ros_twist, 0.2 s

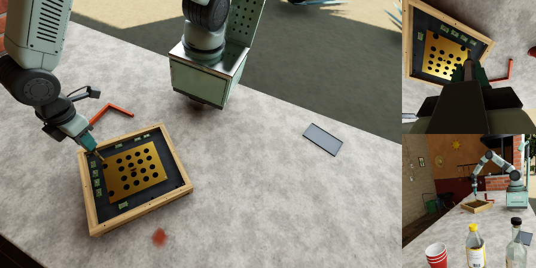R 502 -151 179, 0 0 -100, -3 -100 0, 29. Camera 604 231 644, -51 -19 -84, -44 89 6

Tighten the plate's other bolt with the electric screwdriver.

twist: {linear: {x: 0.000, y: 0.000, z: 0.000}, angular: {x: 0.00, y: 0.00, z: 0.00}}
gripper: {position: 0.000}
